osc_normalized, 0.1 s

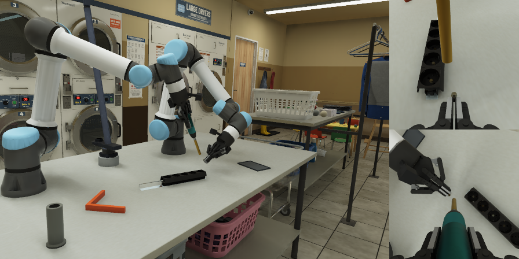R 415 115 1017, 13 38 -92, 41 -86 -30, 32. L 449 231 836, -25 -73 -64, -94 34 -3, 2. Camera 1199 -854 1196, -60 78 -17, 79 62 4

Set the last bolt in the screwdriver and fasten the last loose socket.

[0.003, 0.012, -0.013, 0.005, -0.013, 0.013, 0.47, 0.000, 0.000, 0.000, -0.002, 0.006, 0.005, 1.00]
